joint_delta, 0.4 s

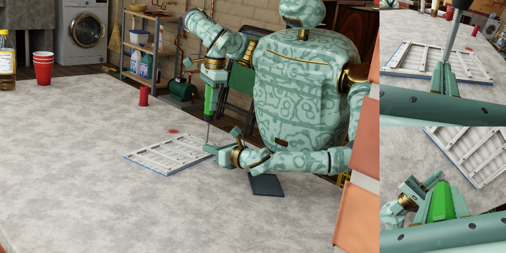R joints 131 13 -106 81 -95 103 -124, 549 -38 982, -1 0 -100, -43 -90 0, 31. L joints 69 31 -73 84 -47 46 -103, 551 -29 838, 0 -99 -14, -100 0 -1, 2. Torso joints 197. Base. Camera 1628 897 1415, -69 -65 -34, -71 70 9

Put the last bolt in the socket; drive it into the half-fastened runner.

R494502499505498493506490 L500500500501500500500498 B500500500
